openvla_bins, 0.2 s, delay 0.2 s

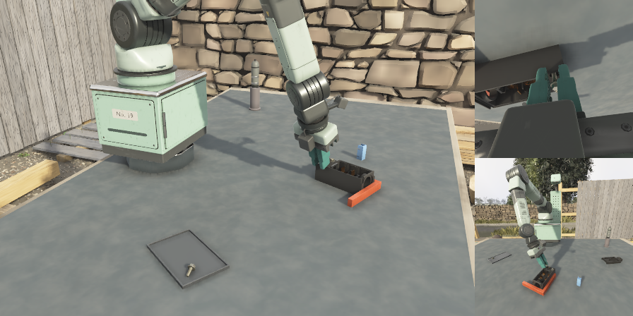R 210 7 1027, 26 69 67, -69 -35 63, 14. Camera 476, -1 -92 -40

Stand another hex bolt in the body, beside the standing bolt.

129 128 127 128 128 128 70
